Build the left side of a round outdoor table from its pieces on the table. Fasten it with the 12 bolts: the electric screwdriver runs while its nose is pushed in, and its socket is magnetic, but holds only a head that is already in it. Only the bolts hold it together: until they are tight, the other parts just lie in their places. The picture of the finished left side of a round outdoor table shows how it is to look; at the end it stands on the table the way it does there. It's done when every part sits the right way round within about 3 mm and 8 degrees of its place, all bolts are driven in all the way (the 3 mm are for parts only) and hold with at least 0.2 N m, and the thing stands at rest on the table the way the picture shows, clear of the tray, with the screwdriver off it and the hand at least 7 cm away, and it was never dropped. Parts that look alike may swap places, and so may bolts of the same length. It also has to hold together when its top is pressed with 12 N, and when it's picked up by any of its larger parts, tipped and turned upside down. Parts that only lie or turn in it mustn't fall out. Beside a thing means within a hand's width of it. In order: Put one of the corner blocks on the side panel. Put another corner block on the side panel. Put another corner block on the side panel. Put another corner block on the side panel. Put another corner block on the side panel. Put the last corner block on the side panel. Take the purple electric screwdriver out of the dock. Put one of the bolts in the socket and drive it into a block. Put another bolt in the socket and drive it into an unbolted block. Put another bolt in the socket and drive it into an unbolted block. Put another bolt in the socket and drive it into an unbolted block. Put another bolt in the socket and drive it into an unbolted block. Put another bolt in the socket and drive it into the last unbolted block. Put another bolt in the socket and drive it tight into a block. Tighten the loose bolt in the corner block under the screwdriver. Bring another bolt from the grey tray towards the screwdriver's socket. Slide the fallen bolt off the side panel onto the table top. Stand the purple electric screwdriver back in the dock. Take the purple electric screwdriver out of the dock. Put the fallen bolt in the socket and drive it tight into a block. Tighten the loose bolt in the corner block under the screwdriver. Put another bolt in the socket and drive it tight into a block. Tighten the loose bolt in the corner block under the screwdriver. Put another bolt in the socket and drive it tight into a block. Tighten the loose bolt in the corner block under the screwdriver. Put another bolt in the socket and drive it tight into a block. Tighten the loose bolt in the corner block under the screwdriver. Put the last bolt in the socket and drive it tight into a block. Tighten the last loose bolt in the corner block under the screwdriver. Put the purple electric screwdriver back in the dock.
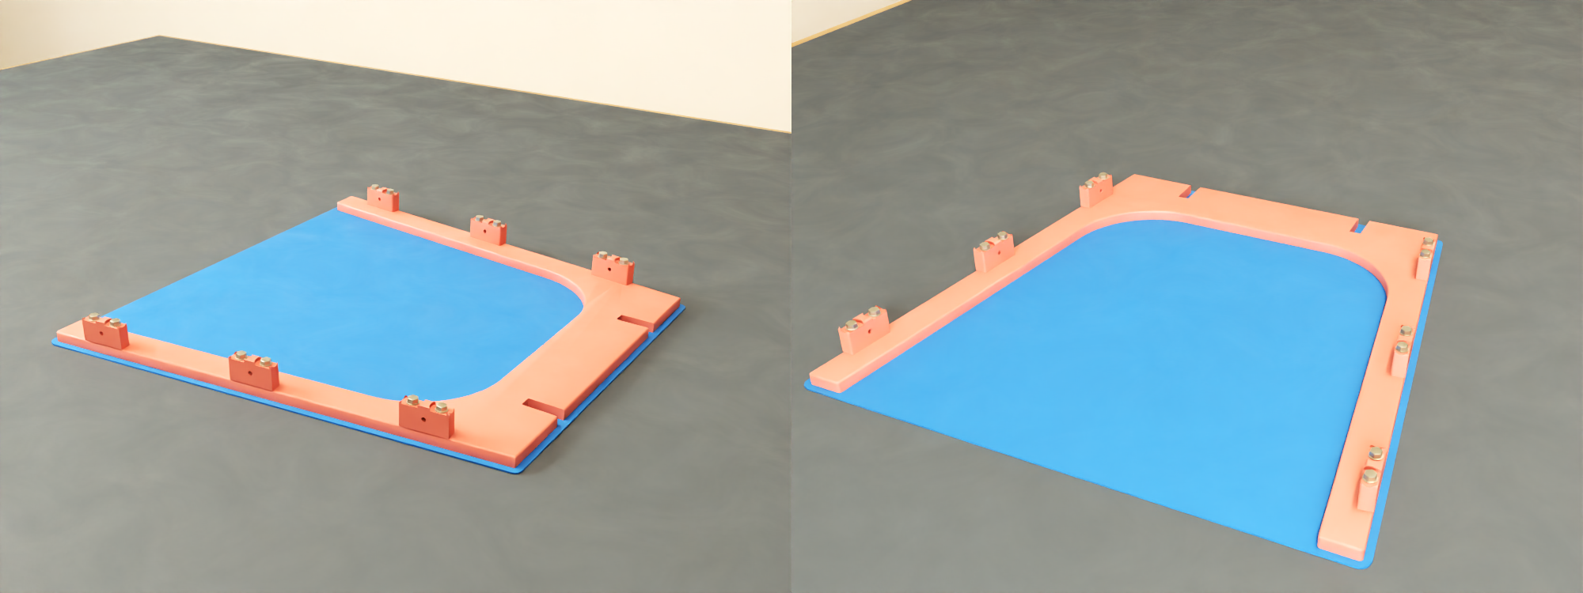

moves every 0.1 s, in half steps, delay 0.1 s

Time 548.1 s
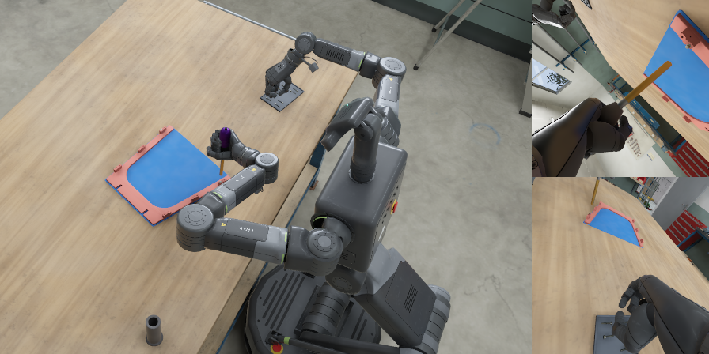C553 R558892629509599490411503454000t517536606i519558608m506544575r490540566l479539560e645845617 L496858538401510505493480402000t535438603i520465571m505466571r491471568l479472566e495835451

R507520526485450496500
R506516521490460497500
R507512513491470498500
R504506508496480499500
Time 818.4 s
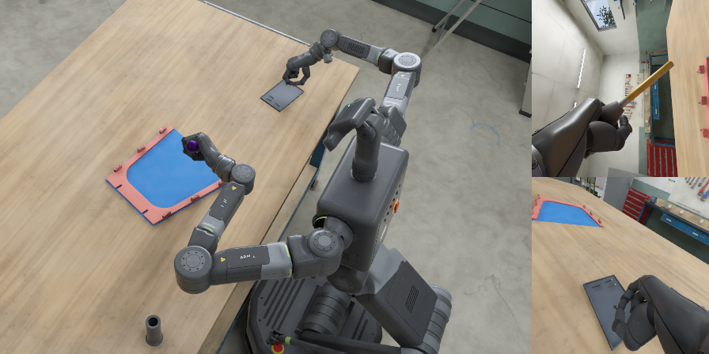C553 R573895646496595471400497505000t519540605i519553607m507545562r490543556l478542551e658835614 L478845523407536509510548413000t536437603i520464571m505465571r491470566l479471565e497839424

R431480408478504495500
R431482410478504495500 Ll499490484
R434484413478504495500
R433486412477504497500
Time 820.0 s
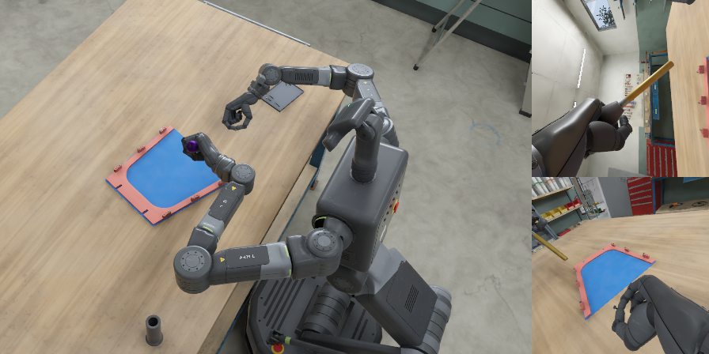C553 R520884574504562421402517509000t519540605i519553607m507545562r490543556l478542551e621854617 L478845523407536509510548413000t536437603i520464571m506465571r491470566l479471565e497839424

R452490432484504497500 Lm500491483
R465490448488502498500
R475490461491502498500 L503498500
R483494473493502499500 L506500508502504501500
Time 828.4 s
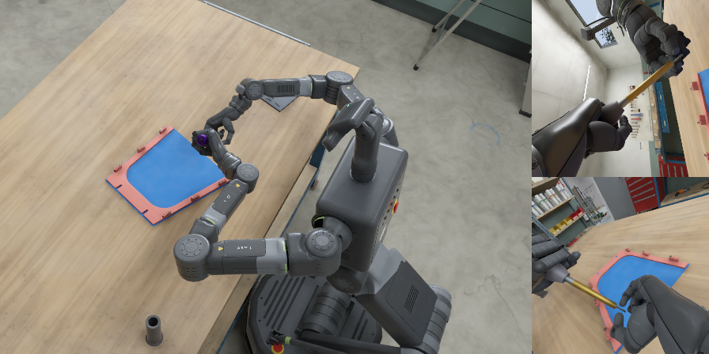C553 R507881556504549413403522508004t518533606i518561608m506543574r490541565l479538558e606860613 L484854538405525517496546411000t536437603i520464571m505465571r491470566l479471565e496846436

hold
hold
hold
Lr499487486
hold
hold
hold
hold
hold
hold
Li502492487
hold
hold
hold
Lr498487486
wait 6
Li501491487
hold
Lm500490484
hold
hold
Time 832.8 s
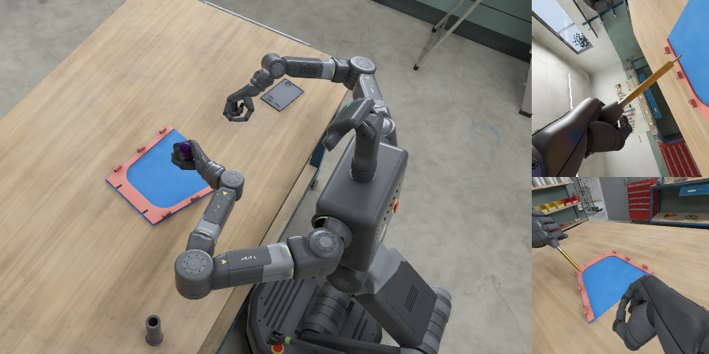C553 R522872574502572431402513511000t518541603i519553604m506543570r490541562l479539556e624846619 L471850519402521504500521402000t536437603i520464571m505465571r491470566l479471565e498833416

R568452556538496508500m500500502r500500502l500500502 L439520432460488508500e513478462
R560458546532496505500i500501500l500500501 L449520443467490506500
R548470536525496505500 L468524461476494504500
R535476526520498504500 L484526479
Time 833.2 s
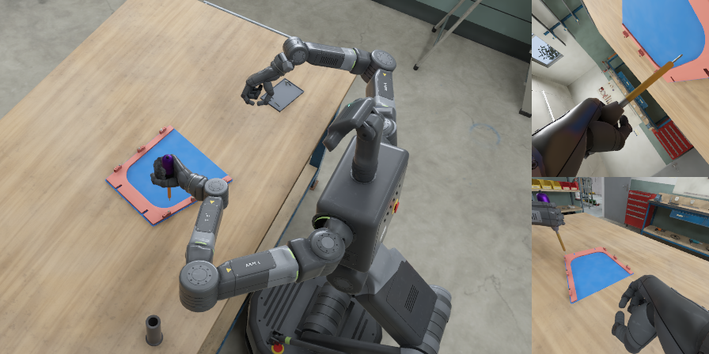C553 R537862588498589455401504511000t517536606i518558608m506543574r490540566l479539560e638839619 L457854503401511489509489401000t536437603i520464571m505465571r491470566l479471565e501830408

R525486517513498503500 L495524491496498499500
R516490508507498501500 L499516494
R510494503 L503508497
R506494499503500500500
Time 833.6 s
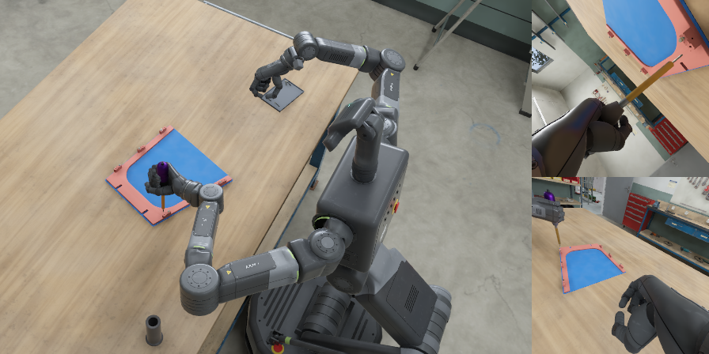C553 R542859593497593464400500510000t517536606i519558608m506543574r490540566l479539560e643836618 L454859500401510487511483402000t536437603i520464571m505465571r491470566l479471565e501831407

R504496498 L503500497
R504498498
hold
Lm501491483
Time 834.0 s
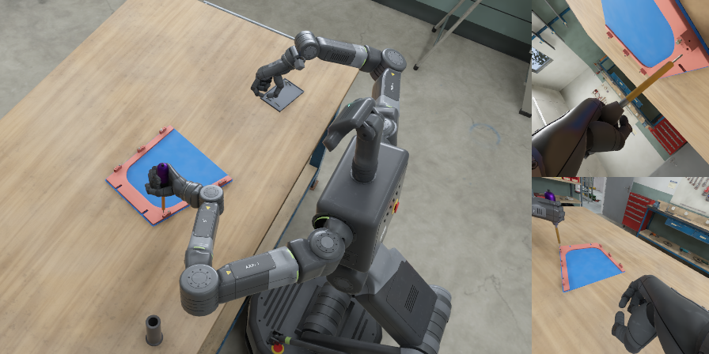C553 R543859593497594465400500509000t517536606i519558608m506543574r490540566l479539560e644836618 L454860500401510487511483402000t536437603i520464571m505465571r491470566l479471565e501832407

hold
L501498498
hold
hold
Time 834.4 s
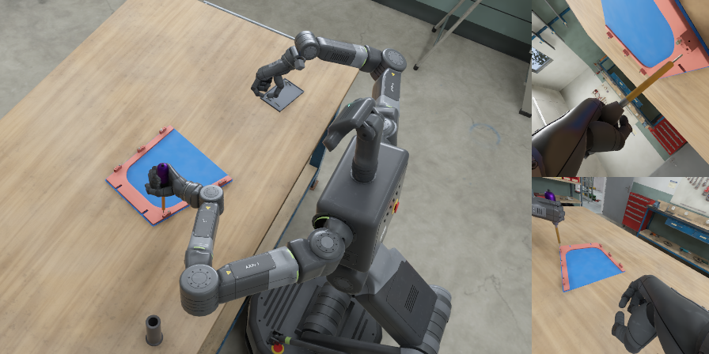C553 R543859593497594465400500509000t517536606i519558608m506543574r490540566l479539560e644836618 L454860500401510487511483402000t536437603i520464571m506465571r491470566l479471565e501832407

hold
hold
Lm500491483
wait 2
Ll499490483
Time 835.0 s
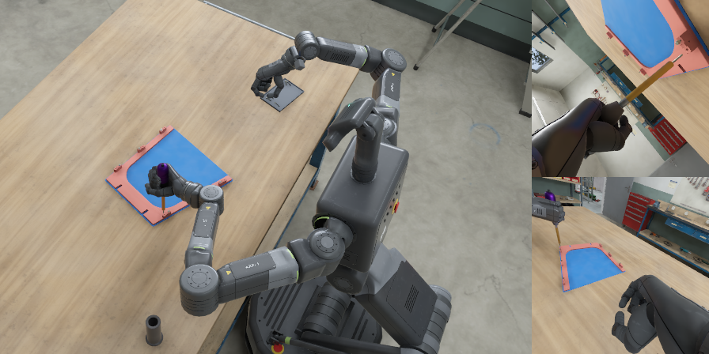C553 R543859593497594465400500509000t517536606i519558608m506543574r490540566l479539560e644836618 L454860500401510487511483402000t536437603i520464571m505465571r491470566l478471565e501832407

hold
Lr499487487
hold
hold
Li501492486
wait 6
Ll500490482
Lr498487487
hold
hold
hold
L503498497
L504498495501500498500
L504500495
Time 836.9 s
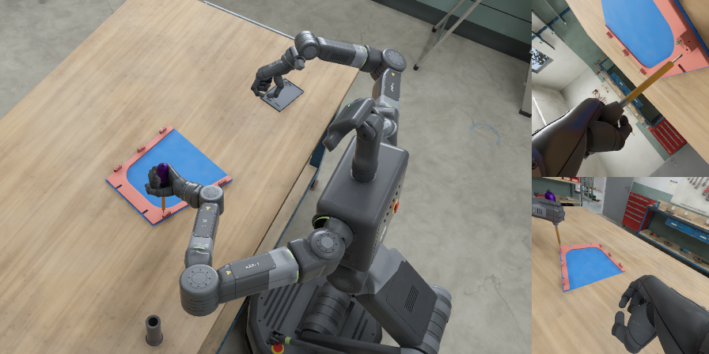C553 R543859593497594465400500509000t517536606i519558608m506543574r490540566l479539560e644836618 L454861500401510487511483402000t536437603i520464571m505465571r491470566l479471565e501832407

L504502498l500489483
L503504500
L503504500i501491487
L501504498
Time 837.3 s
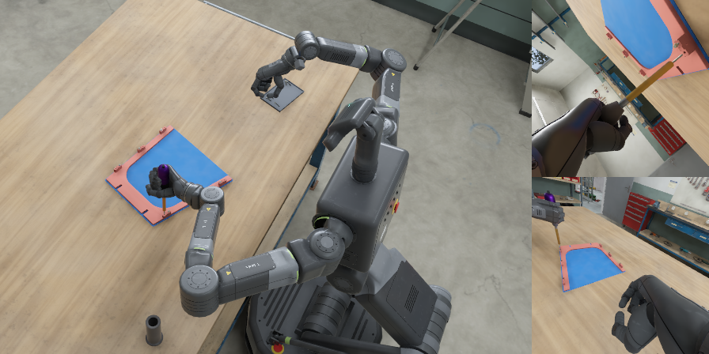C553 R543859593497594465400500509000t517536606i519558608m506543574r490540566l479539560e644836618 L455862500401510487511484402000t536437603i520464571m505465571r491470566l479471565e502832407

L501504498
L503504497
L503504497
L503504497
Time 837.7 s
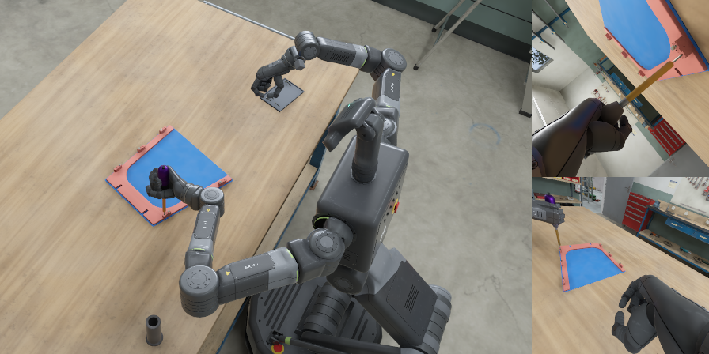C553 R543859593497594465400500509000t517536606i519558608m506543574r490540566l479539560e644836618 L455863500401510487511484402000t536437603i520464571m505465571r491470566l479471565e501833407

L500502497
L501502498
L501504498
L501504498
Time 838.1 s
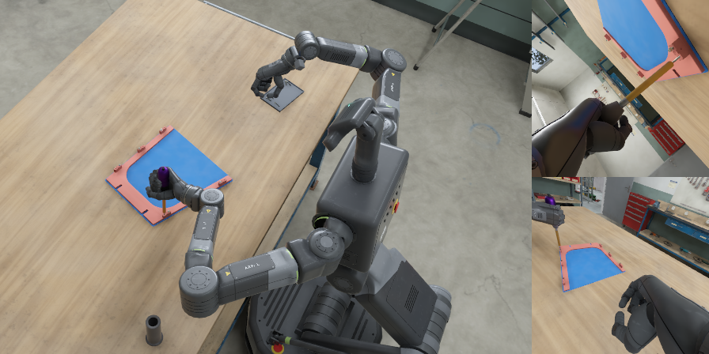C553 R543859593497594465400500509000t517536606i519558608m506543574r490540566l479539560e644836618 L455864500401510487511484402000t536437603i520464571m505465571r491470566l479471565e501834407

L501504498r499487486
L501502498
L500500500m500491482
L500500500e497494503
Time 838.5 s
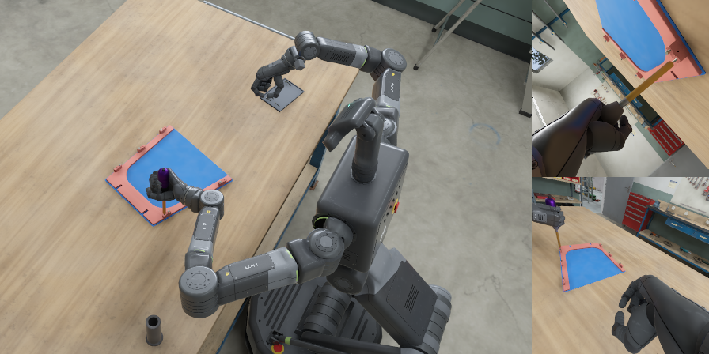C553 R543859593497594465400500509000t517536606i519558608m506543574r490540566l479539560e644836618 L455865500401510487511484402000t536437603i520464571m505465571r491470566l479471565e501835407

Ll500489484
L501500498
L503500497
L503502497
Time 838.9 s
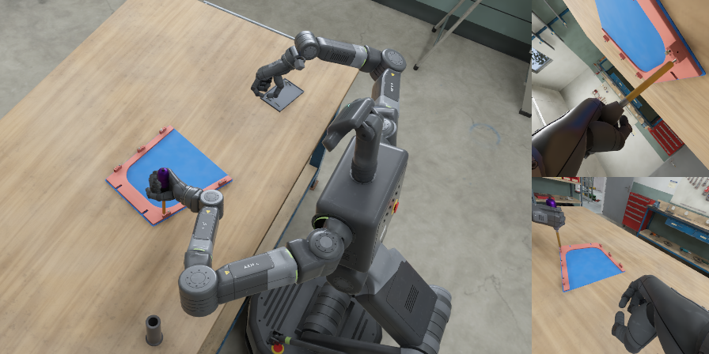C553 R543859593497594465400500509000t517536606i519558608m506543574r490540566l479539560e644836618 L455866500401510487511484402000t536437603i520464571m505465571r491470566l479471565e501834407

Lr498487487
L501502498l499490483
L501504498m500491483
L501498498
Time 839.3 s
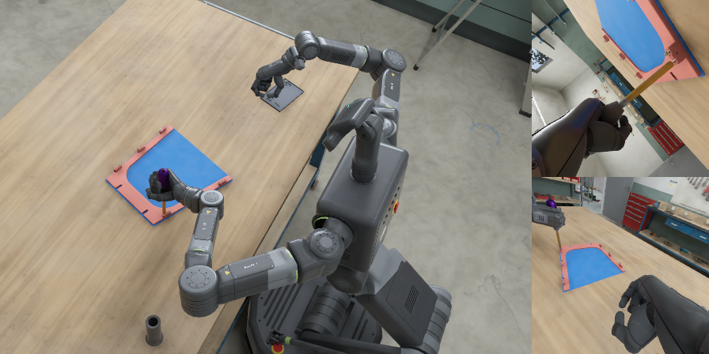C553 R543859593497594465400500509000t517536606i519558608m506543574r490540566l479539560e644836618 L455866500401510487511484402000t536437603i520464571m505465571r491470566l479471565e501834407

hold
hold
Li502492487
hold
hold
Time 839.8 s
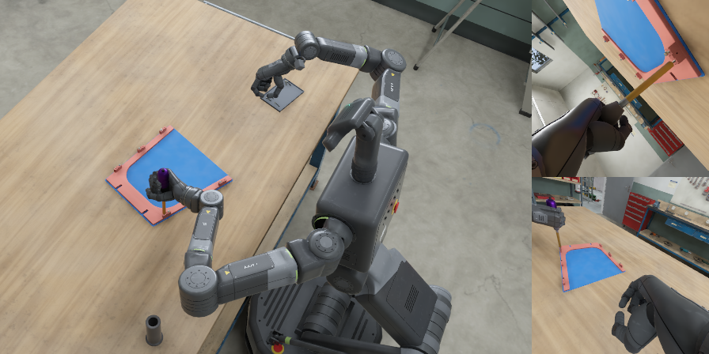C553 R543859593497594465400500509000t517536606i519558608m506543574r490540566l479539560e644836618 L455866500401510487511484402000t536437603i520464571m505465571r491470566l479471565e501834407

hold
hold
hold
L503502497500500503500
L503504497
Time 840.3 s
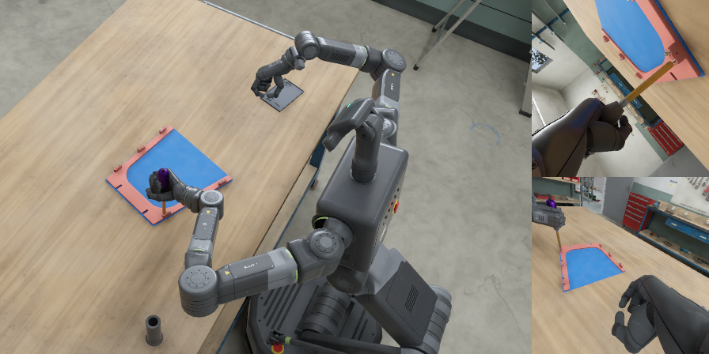C553 R543859593497594465400500509000t517536606i519558608m506543574r490540566l479539560e644836618 L455866500401510487511484402000t536437603i520464571m505465571r491470566l479471565e501834407

L503506497
L500508497
L498508499
Lm501491483
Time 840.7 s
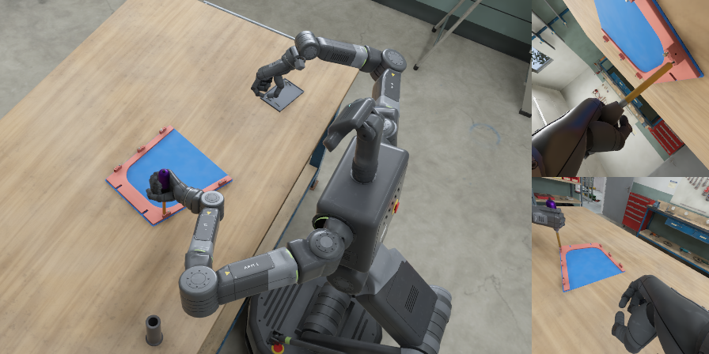C553 R543859593497594465400500509000t517536606i519558608m506543574r490540566l479539560e644836618 L455867500401510487511484402000t536437603i520464571m505465571r491470566l478471565e501835408

L498504496
hold
L501504496i501491487
L502504494
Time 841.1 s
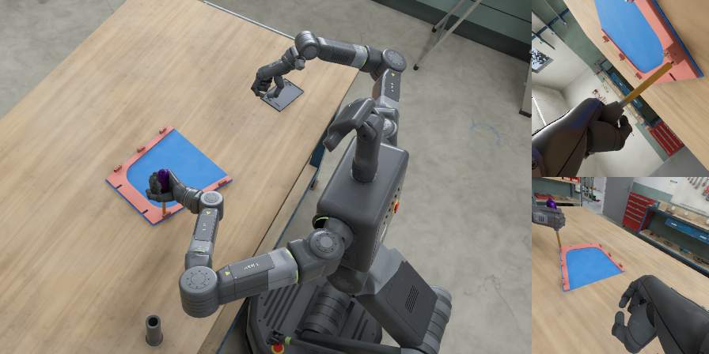C553 R543859593497594465400500509000t517536606i519558608m506543574r490540566l479539560e644836618 L455867500401510487511484402000t536437603i520464571m506465571r491470566l478471565e501835407

Ll500489483
hold
L503504497
hold
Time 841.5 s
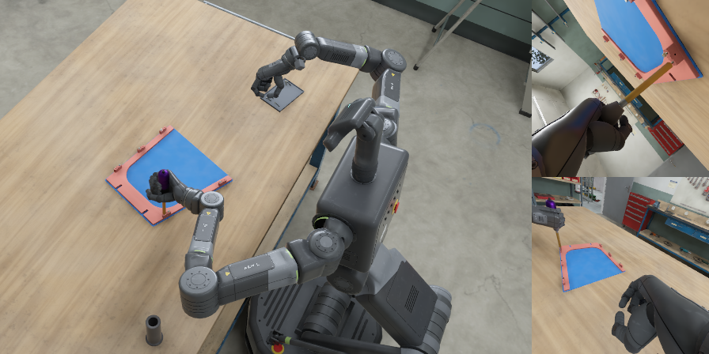C553 R543859593497594465400500509000t517536606i519558608m506543574r490540566l479539560e644836618 L455867500401510487511484402000t536437603i520464571m506465571r491470566l479471565e501835407

hold
hold
L501504498
hold
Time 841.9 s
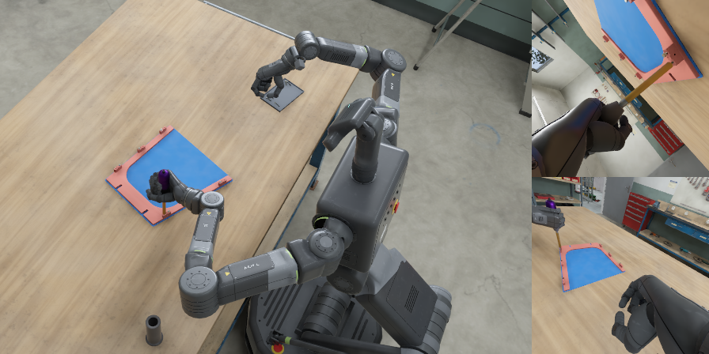C553 R543859593497594465400500509000t517536606i519558608m506543574r490540566l479539560e644836618 L455867500401510487511484402000t536437603i520464571m506465571r491470566l479471565e501835407

hold
L498502499
hold
Lr499487486
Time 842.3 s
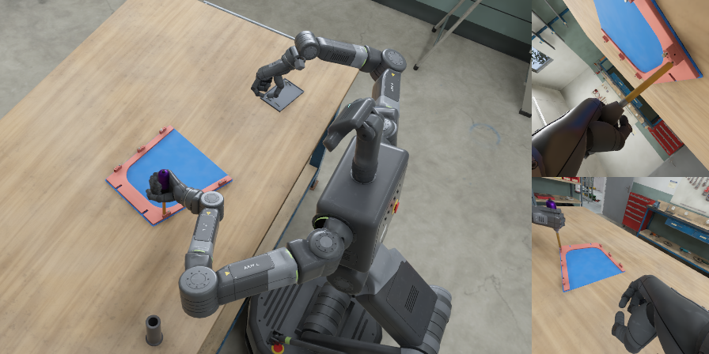C553 R543859593497594465400500509000t517536606i519558608m506543574r490540566l479539560e644836618 L455867500401510487511484402000t536437603i520464571m506465571r491470566l479471565e501835407

L500502497
Lm500490483
L501502496
hold
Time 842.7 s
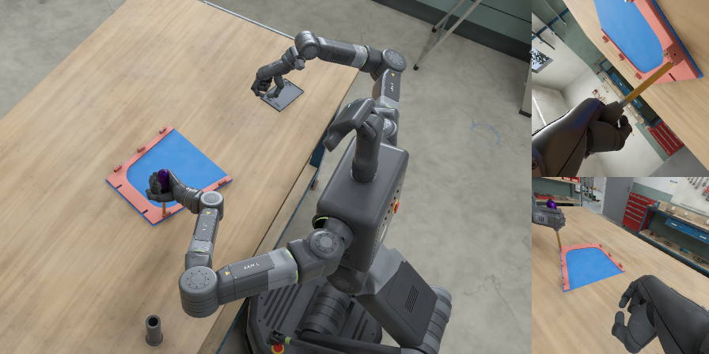C553 R543859593497594465400500509000t517536606i519558608m506543574r490540566l479539560e644836618 L455867500401510487511484402000t536437603i520464571m506465571r491470566l479471565e501835407

hold
Lr499487487
hold
hold
hold
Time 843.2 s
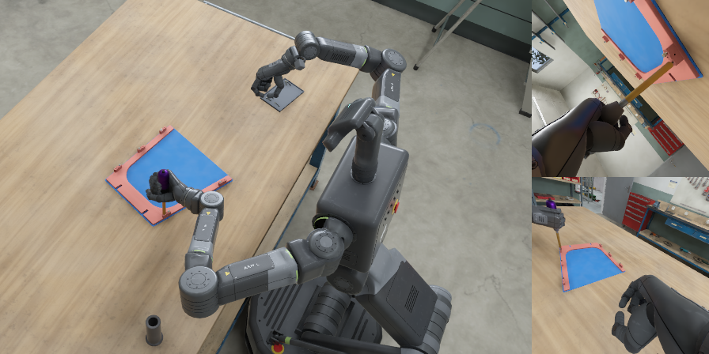C553 R543859593497594465400500509000t517536606i519558608m506543574r490540566l479539560e644836618 L455867500401510487511484402000t536437603i520464571m505465571r491470566l479471565e501835407

hold
Ll500490484
hold
Lr498487487
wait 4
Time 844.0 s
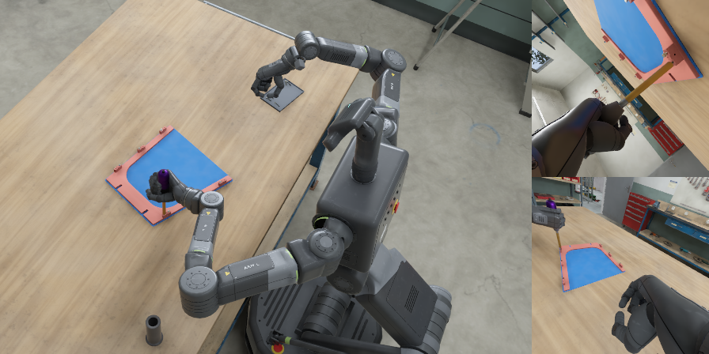C553 R543859593497594465400500509000t517536606i519558608m506543574r490540566l479539560e644836618 L455867500401510487511484402000t536437603i520464571m505465571r491470566l479471565e501835407

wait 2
Ll499490484
L501504496
L501506496
L501508496
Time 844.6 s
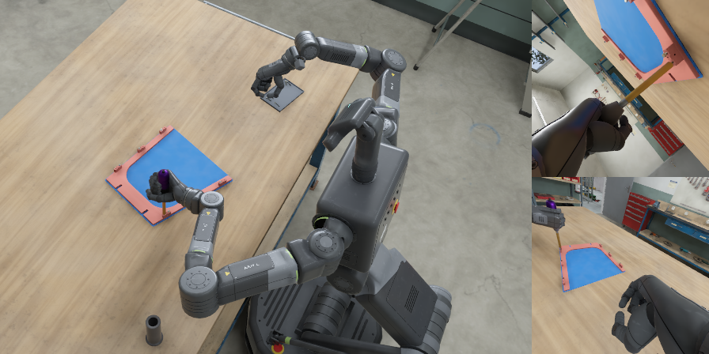C553 R543859593497594465400500509000t517536606i519558608m506543574r490540566l479539560e644836618 L455867500401510487511484402000t536437603i520464571m505465571r491470566l478471565e501835407

Lm500490484
L501506496
L501506496497500503500
hold
